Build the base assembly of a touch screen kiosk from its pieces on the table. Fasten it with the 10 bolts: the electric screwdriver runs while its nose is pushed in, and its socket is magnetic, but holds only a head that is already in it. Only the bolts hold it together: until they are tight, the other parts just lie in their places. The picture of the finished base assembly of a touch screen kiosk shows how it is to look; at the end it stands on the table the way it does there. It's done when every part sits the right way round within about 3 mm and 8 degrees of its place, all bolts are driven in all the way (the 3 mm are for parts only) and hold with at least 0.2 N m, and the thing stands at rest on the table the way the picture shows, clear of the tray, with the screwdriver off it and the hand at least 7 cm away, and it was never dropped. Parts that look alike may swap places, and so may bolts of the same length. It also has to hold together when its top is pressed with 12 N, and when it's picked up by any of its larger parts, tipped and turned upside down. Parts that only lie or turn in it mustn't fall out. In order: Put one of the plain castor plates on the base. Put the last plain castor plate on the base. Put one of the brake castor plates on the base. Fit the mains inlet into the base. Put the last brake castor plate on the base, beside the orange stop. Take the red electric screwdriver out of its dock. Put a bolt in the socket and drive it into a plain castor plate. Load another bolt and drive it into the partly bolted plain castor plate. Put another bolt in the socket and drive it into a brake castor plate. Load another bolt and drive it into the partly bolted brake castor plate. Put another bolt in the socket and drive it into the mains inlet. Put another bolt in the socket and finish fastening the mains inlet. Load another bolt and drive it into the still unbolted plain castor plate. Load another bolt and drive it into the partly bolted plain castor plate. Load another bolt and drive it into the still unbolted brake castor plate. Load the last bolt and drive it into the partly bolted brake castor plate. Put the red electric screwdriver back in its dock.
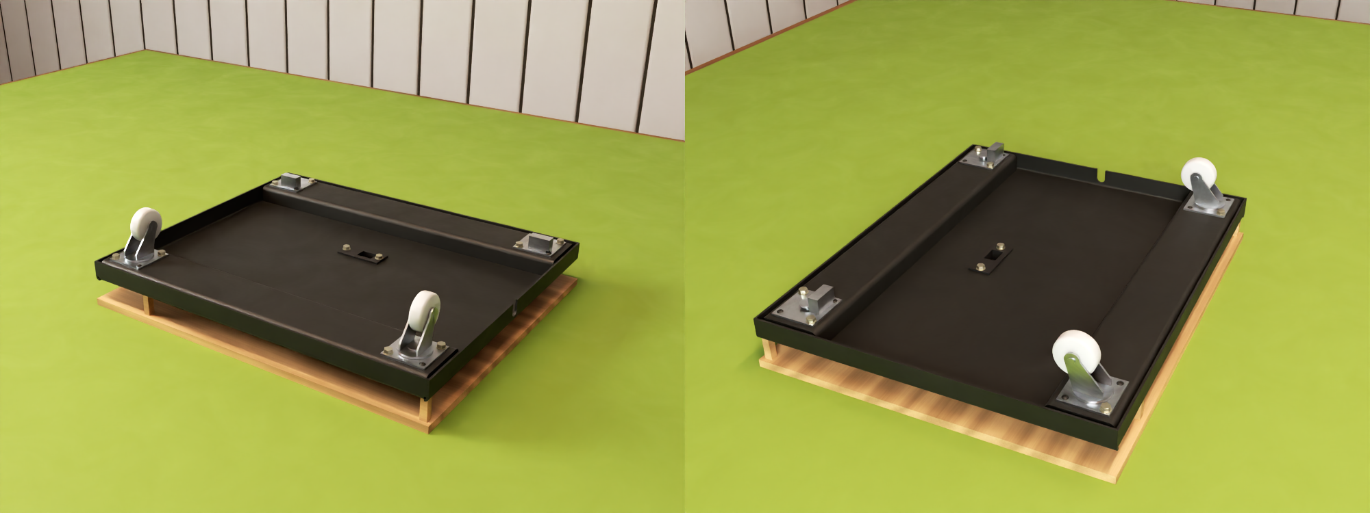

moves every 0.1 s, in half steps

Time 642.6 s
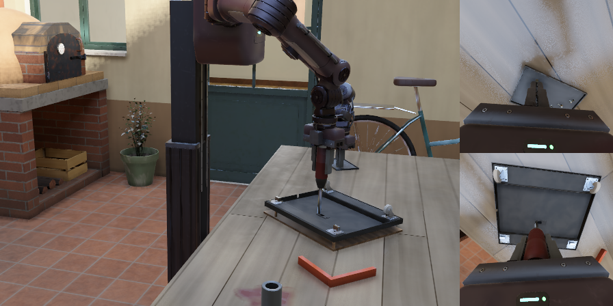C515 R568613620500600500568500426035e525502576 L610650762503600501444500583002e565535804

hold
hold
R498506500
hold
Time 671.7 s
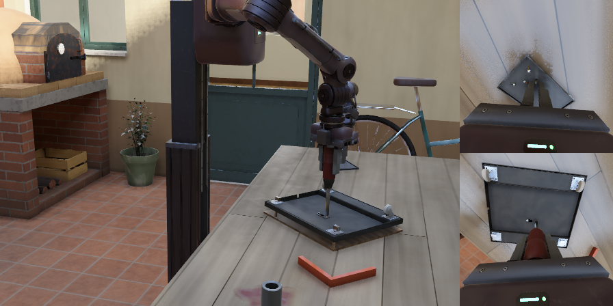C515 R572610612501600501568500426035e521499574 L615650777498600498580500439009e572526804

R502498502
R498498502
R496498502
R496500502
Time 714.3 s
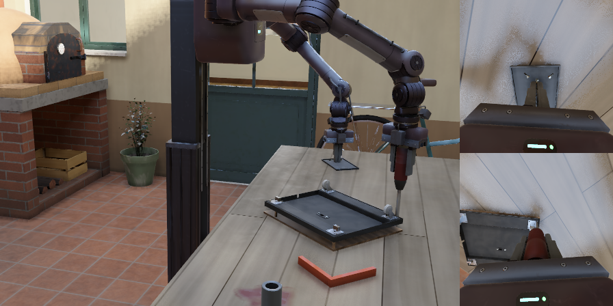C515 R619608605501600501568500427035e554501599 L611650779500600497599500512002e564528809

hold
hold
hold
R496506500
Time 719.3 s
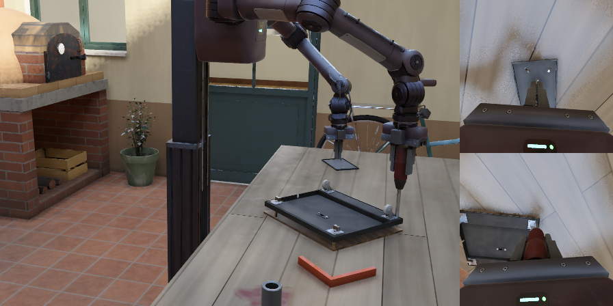C515 R619607605501600501568500427035e553500598 L611645777503600498600497505002e563525810

R493452507 L483472458505540482500
R488456523504500502500 L479482440508554477500
R487460541508500505500 L478488428510564473500
R479474562511500509500 L477494420511570469500
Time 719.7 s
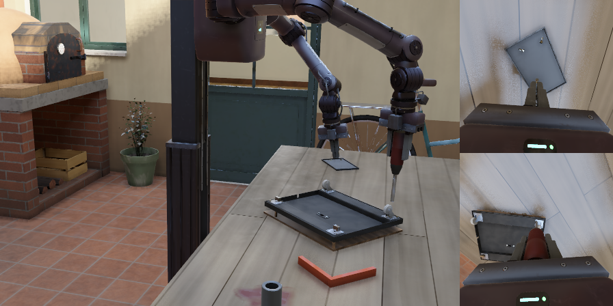C515 R617598612498600504568504427035e552495596 L607642763521598500590480461002e562523813

R473486580515500511500 L473496419511572469500
R468496594517500511500 L471496419511572469500
R466498599517500511500e513508515 L471496417511574469500
R466498597517500511500 L471496415511574467500e511524485
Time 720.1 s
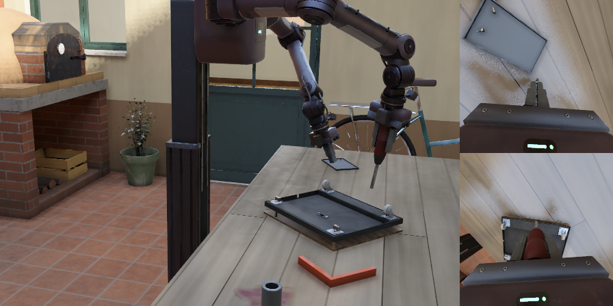C515 R611598633489598516567519428035e554496598 L600641745541591491550469419002e561526812

R466496595517500511500 L471496417509572467500
R466496597517500511500 L471494415511574467500
R462502597517500511500 L467494413511574469500
R466498597519500512500 L467490411511574469500
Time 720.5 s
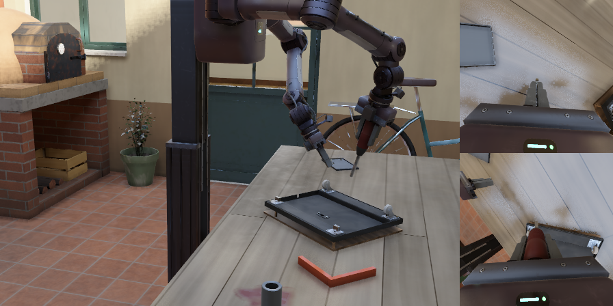C515 R603598655481594529564534432035e556499602 L594640726551581471492472404002e564532807

R466496597519500512500 L467492413511574467500
R468498592517500509500 L465494415511574467500e527524460
R471504584513500509500 L465494415511572469500
R474510566509500507500 L466494421510566473500
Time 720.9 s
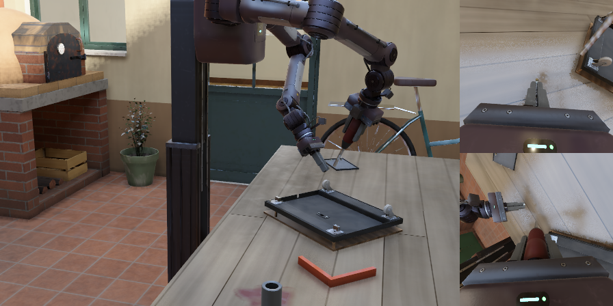C515 R597598674474588539561547436035e559505607 L587639708548572450438488423002e569537798

R480514546508500505500 L467496433508558477500
R484514527 L476496450505542482500
R489510511 L483496466505528488500
R494504501 L491498483502516494500
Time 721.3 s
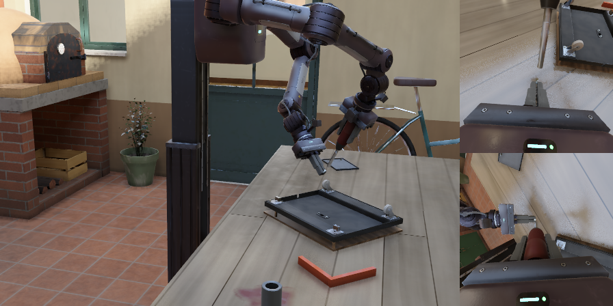C515 R595602680473587541560549437035e560509609 L583638698540570440417500444002e572539793

R496500500
hold
R496498500502500500500
L498498500
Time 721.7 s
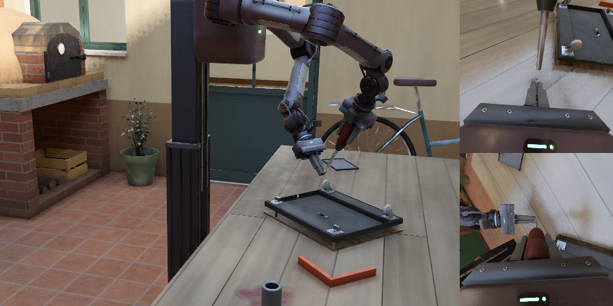C515 R595602680472587542560549438035e560509609 L583638698540569440417500444002e573538793

R498496498
R498496498
hold
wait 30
R496500502
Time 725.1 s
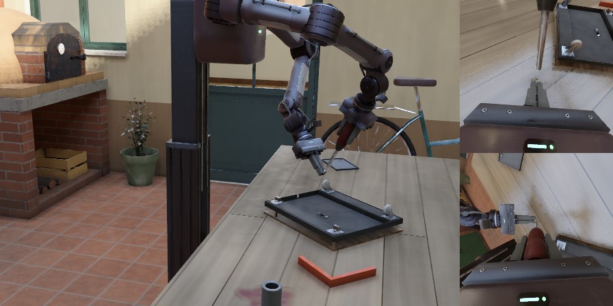C515 R595602680472587542560550438035e560509609 L583638698540569440417499444002e573538793

R493504507e503498508
R491508511
R489510511
R489510507
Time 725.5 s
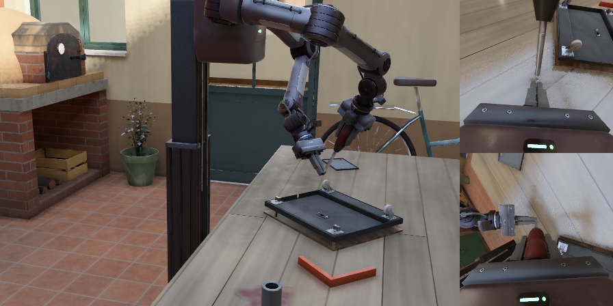C515 R593604682472587542560549438035e560510610 L583638698540569440417499444002e573538793

R494504503
R496502502
R496502502
R498502500
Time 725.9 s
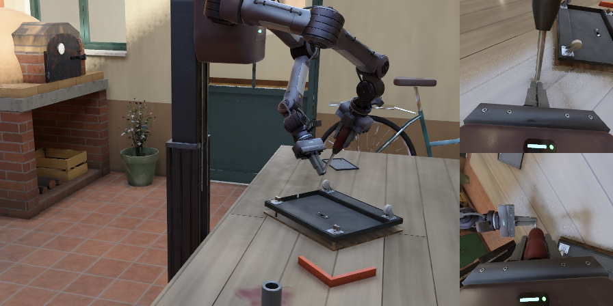C515 R593606683472586542560550438035e560511611 L583638698540569440417499444002e573538793

hold
R498500500 L498496500500500498500
R496498502
R494496501
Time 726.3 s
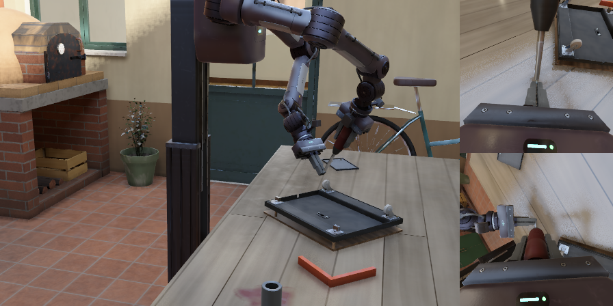C515 R593606683472587542560550438035e560511611 L582638698540570440417500444002e573538793

R492496499
R492500495
R495502494 L498498498
R498502496
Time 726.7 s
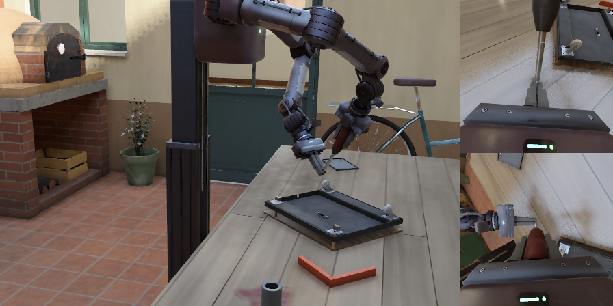C515 R592606683473586542560550438035e560512610 L582638698540569440417500444002e573538793

R502502498
R502500502
R499496506
R494496505
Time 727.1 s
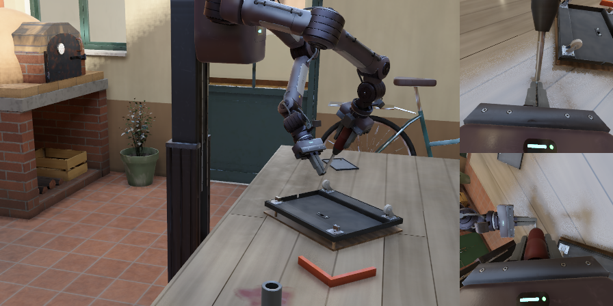C515 R593606683472586542560550438035e560512611 L583638698540570440417500444002e573538793

R490496501
R490498495
R495500492
hold
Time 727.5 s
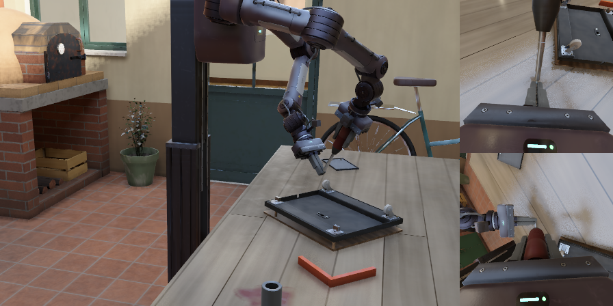C515 R592606683473586542560550438035e559512610 L582638698540569440417500445002e573538793

R498500502
R498500504507474487500
R496500504519438469500
R496500502525418460500e513470513
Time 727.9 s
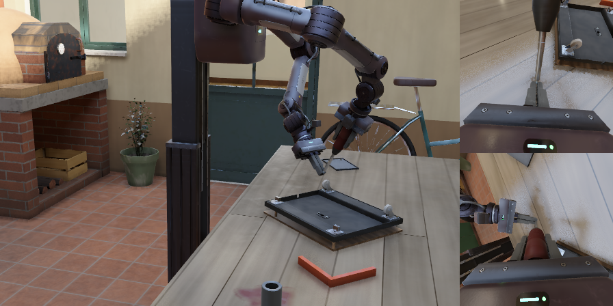C515 R592607683473586542578546456035e560510610 L582638698540570440417500444002e573538793

R496500500528412458500
R498498500528412458500
R498496500528414458500
R496496500520440472500
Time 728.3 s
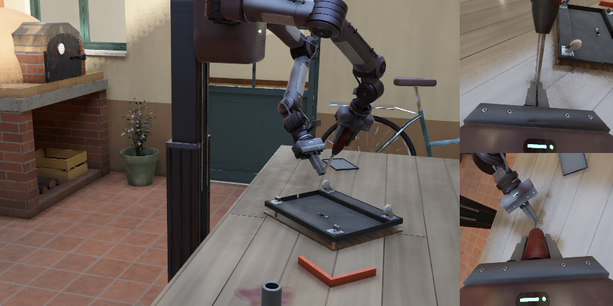C515 R593607683472586542595519524035e562503613 L583638698540569440417500444001e573538793

R496498500509476489500
hold
hold
R498498500500500500500
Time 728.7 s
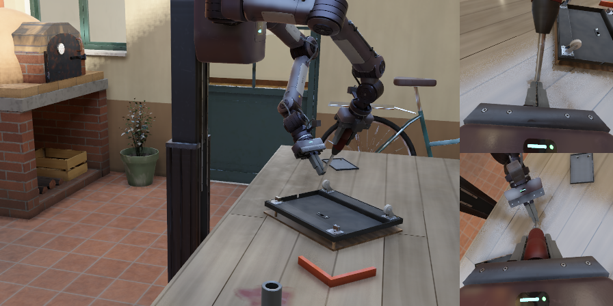C515 R592607683472586542593513535035e562503613 L582638698540569440417500444002e573538793

hold
hold
hold
R496498498
hold
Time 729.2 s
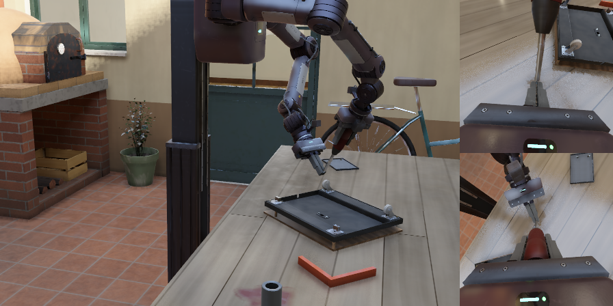C515 R593607683472586542593513535035e563503613 L583638698540569440417500444002e573538793

hold
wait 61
L498498498500500500514
L498498498500500500508
hold
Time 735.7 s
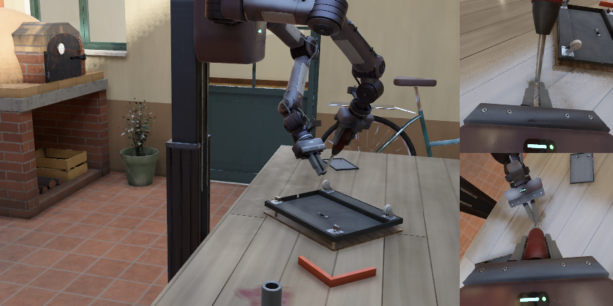C515 R592607683472586542593513535035e562503613 L583638698540569440417500444015e573538793

hold
hold
hold
R498494498
R500490496 L498500500
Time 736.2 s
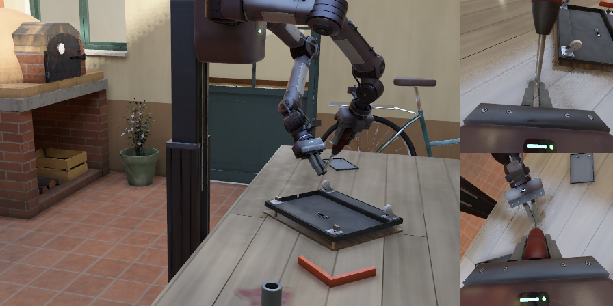C515 R593607683472586542593513535035e562503613 L583638698540569440417500444009e573538793

R503484490
R506478476498506500500 L496496506
R511474461494512499500 L493494515502498500505
R515476443490522499500e484476471 L493494534504496504500
